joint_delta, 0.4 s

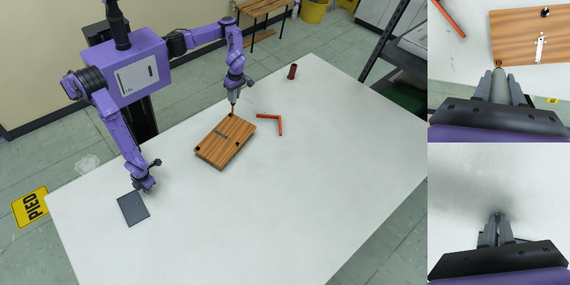R joints 131 -4 1 105 11 -30 80, 481 -224 12, 0 0 -100, 95 30 0, 10. L joints 106 84 82 124 -45 -117 -101, 403 341 185, 2 0 -100, -1 -100 0, 32. Torso joints 688. Base. Camera 1097 -345 1088, -47 38 -79, 63 78 0

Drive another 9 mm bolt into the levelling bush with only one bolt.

R500501500500500501499493 L515498504498523478538468 B500500500
